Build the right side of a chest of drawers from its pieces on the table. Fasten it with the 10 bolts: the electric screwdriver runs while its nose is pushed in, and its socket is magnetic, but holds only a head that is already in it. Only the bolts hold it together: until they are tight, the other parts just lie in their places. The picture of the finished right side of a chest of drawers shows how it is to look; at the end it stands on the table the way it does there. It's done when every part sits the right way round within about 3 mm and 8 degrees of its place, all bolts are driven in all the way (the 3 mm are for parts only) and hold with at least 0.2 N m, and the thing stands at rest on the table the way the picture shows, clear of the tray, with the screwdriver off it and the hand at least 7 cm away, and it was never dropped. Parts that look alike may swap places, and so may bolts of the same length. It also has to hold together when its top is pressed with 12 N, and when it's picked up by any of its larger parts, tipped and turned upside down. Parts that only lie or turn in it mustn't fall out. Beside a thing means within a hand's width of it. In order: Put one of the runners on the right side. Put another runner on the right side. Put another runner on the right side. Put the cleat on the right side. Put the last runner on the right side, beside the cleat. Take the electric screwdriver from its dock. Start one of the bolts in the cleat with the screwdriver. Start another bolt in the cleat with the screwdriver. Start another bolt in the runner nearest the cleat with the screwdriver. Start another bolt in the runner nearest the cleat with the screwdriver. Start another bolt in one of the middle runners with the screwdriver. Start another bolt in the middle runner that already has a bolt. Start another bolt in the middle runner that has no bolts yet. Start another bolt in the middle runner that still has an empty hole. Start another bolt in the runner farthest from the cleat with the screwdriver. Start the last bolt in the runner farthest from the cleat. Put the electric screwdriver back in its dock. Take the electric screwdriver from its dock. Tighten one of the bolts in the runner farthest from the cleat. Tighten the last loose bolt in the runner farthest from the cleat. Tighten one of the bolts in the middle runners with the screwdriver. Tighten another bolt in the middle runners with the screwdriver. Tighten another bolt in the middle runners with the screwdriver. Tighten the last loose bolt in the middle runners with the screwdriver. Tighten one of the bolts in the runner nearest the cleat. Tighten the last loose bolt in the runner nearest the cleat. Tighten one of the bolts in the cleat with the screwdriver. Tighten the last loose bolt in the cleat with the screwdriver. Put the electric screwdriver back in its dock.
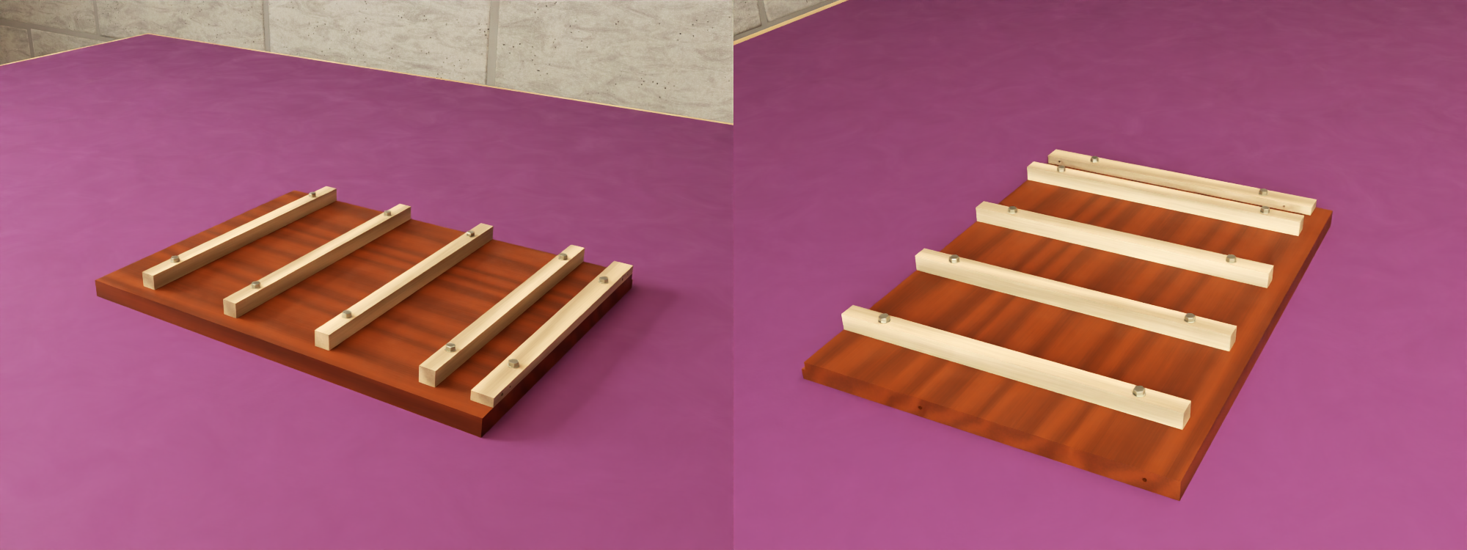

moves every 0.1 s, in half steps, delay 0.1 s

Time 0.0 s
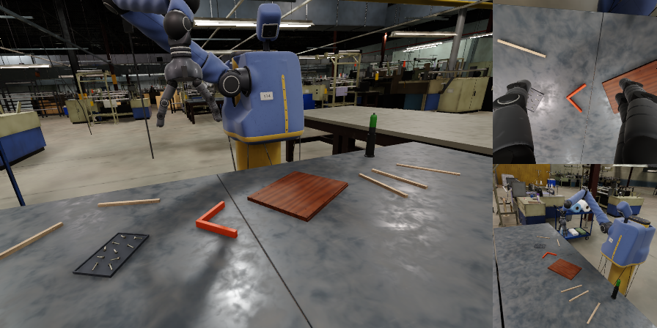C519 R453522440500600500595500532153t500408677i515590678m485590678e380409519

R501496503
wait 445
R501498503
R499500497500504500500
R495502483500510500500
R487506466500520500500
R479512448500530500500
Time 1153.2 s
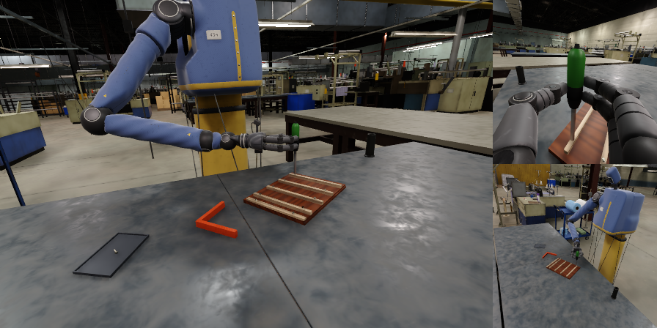C519 R542554471598501481481501402023t500477676i515522677m485522677e353523482

hold
hold
hold
hold
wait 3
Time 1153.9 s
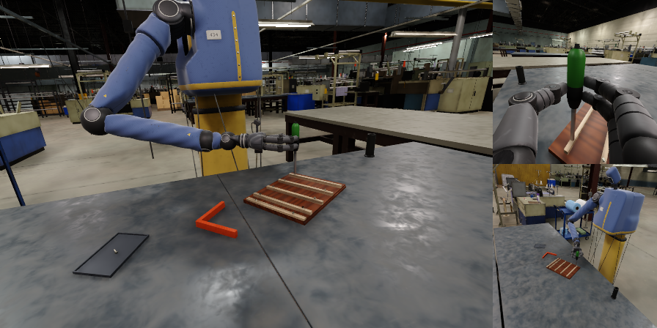C519 R542554471598501481481501402023t500477676i515522677m485522677e353523482

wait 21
R501494503
R501488503
R501486503
R501484503
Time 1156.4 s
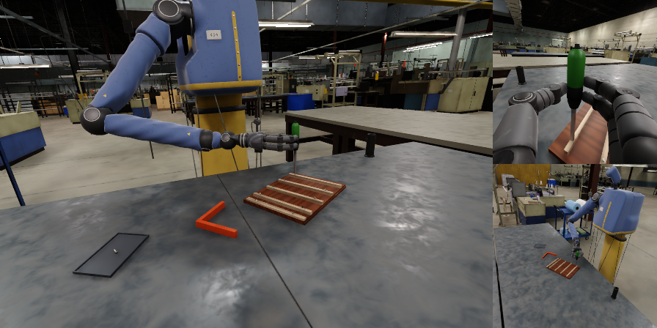C519 R542553471598502481481501402023t500477676i515522677m485522677e353523481

hold
hold
hold
hold
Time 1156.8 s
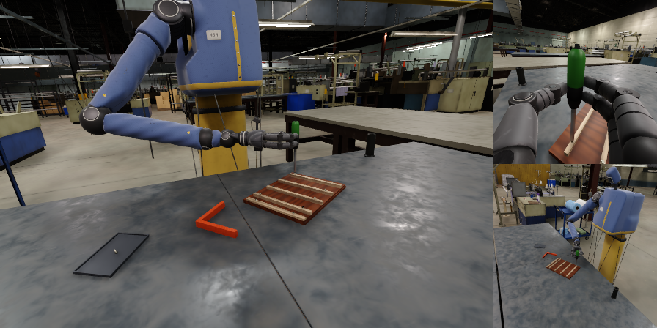C519 R542551471598501481481501402023t500477676i515522677m485522677e353523481

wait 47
R501494503
R501490503
R499482502
R497474501
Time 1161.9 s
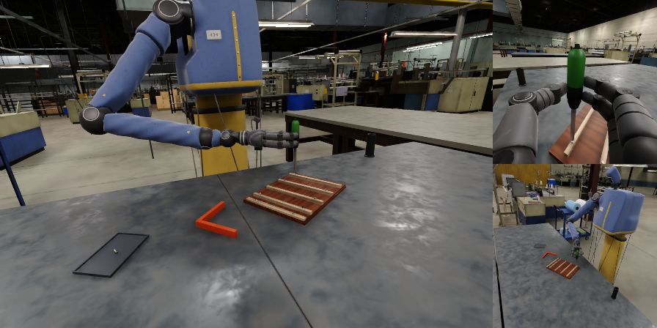C519 R542550471598501481481501402023t500477676i515522677m485522677e352522481

R483466494499500502500
R463460485497500503500e459458485
R434462470493500508500
R414470460486500514500e416414480
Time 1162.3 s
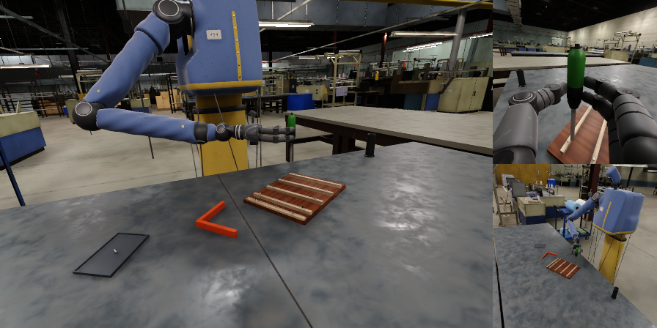C519 R534543467598504480480498402023t500477676i515522677m485522677e344515479

R406478455477496523500
R406484453469494531500
R406490453465492538500
R409494452461488543500e429380479
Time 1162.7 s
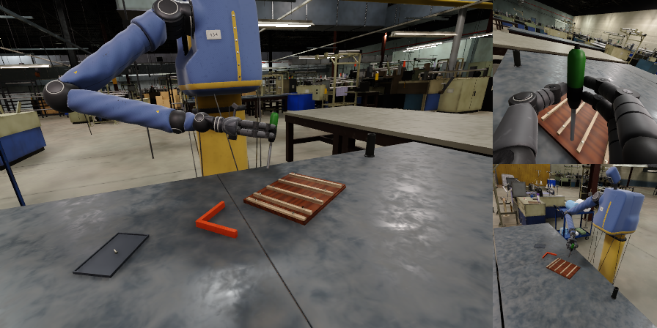C519 R517540459597518481485479403023t500477676i515522677m485522677e331499476

R411500453461484543500
R408506448462482546500
R408514454464478547500
R408516454465476545500e460408494
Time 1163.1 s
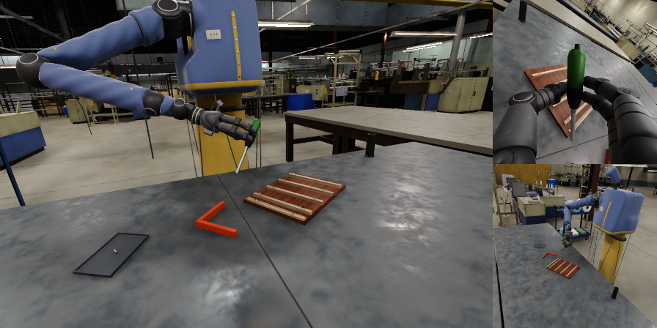C519 R495543447588545483510449415023t500477676i515522677m485522677e315472472

R408516454467472543500
R408514454467470545500
R409512452469468544500
R410514455471464545500
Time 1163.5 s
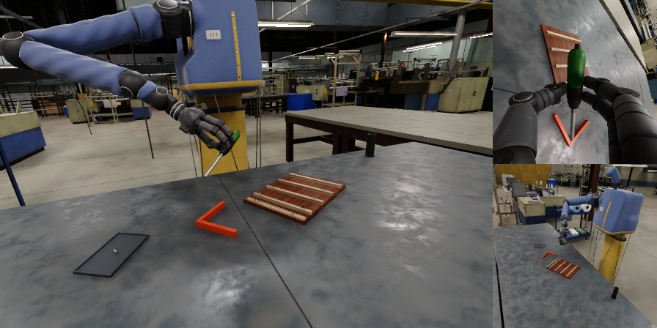C519 R475547438574565486542438434023t500477676i515522677m485522677e309458472

R410514455474462544500e497450484
R410514455475460544500m500482493
R411512453478460543500
R411510453482458543500
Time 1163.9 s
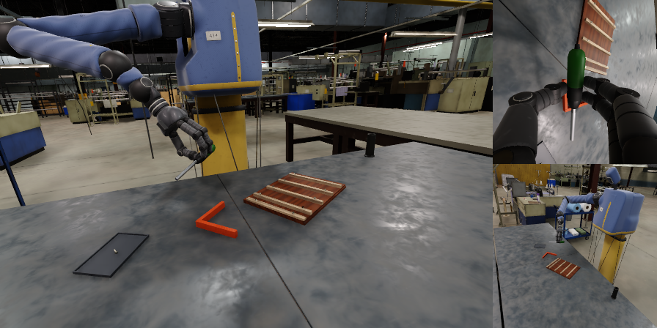C519 R455551428556582491574445462023t500477676i515522677m485522677e309449470

R411514453484456543500
R413516452486454544500e528478463
R414518454489452543500
R413516453492452540500
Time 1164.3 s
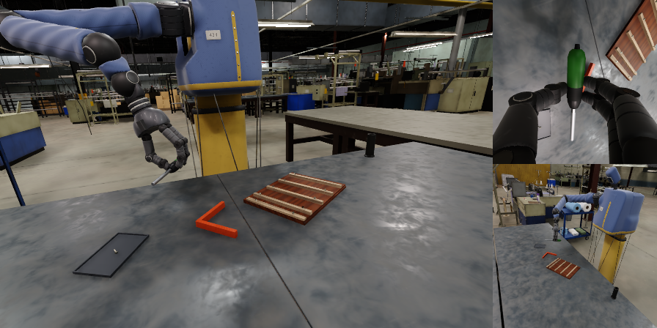C519 R438554419536593495593464490023t500477676i515522677m485522677e311446466

R410522455495452538500
R410524455497452537500e536492460
R414524456500460534500
R421522461501468528500
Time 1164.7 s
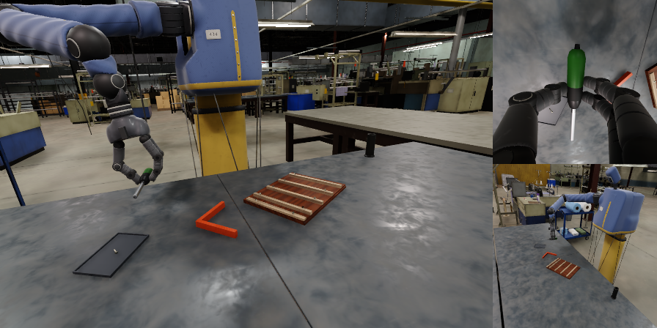C519 R416561408510599501596490527023t500477676i515522677m485522677e318443458

R431522467501478520500
R442522473502484513500
R454520479501490509500
R464516483
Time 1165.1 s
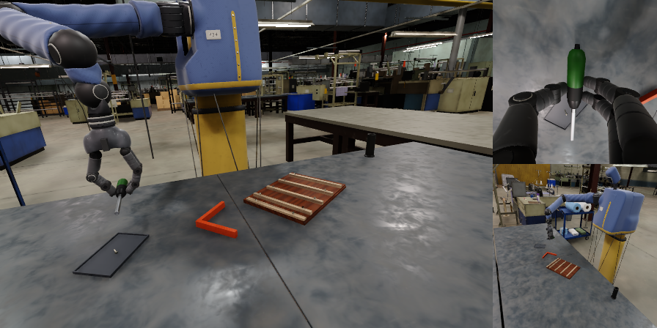C519 R403566402500600503592499539023t500477676i515522677m485522677e319443457

R477512487
R486508493
R496504499
hold
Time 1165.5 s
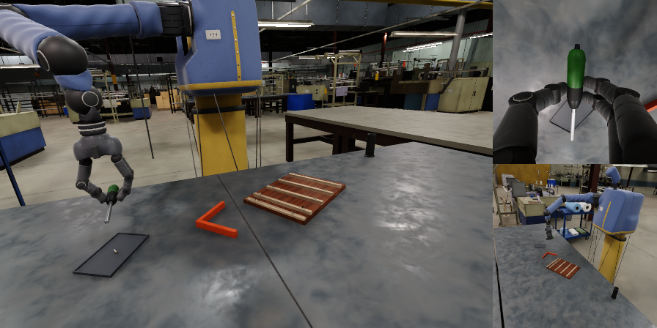C519 R399568400500600503592499539023t500477676i515522677m485522677e319444457

hold
hold
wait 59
R501490503
R502480501
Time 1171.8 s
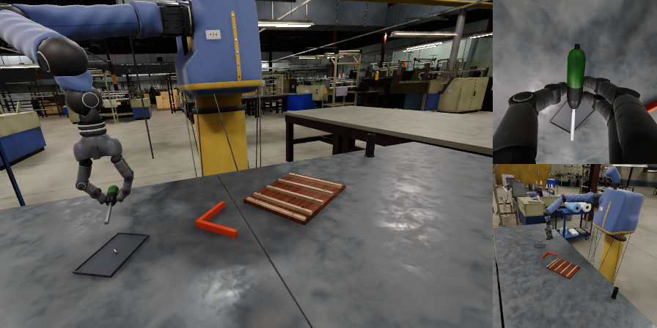C519 R399569400499600503592500539023t500477676i515522677m485522677e319444457

R509470488498490499500e508486490
R522464470498478499500
R532464454496460499500
R532472448496440499500
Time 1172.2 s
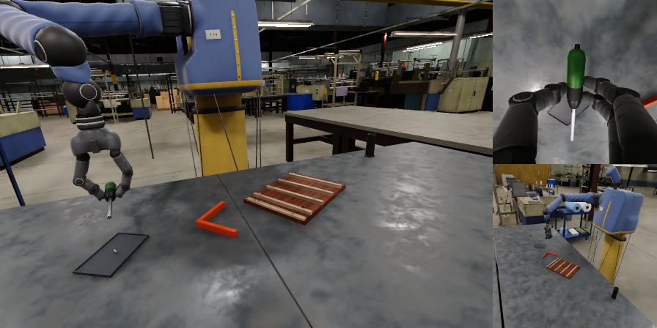C519 R402563395500600502587499549023t500477676i515522677m485522677e320441455

R529480449494426498500
R528486457494422500500
R525488460492422499500e523490478
R526488458492422499500
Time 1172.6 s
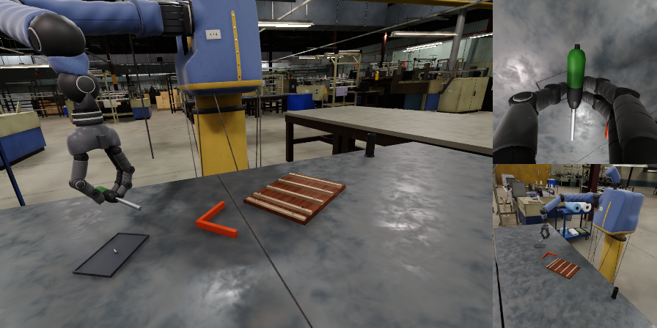C519 R409560384501600498545501590023t500477676i515522677m485522677e327440449

R526490458491422501500
R526494456491422501500
R526496456492422504500
R526496458492422504500e529492479
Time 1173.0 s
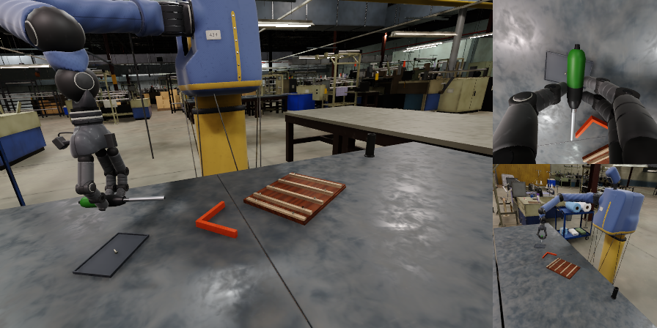C519 R414560374503600494489506599023t500477676i515522677m485522677e333438444

R528494459490422503500
R527496461490422505500
R524500462490422505500
R526500458490422505500e529490479
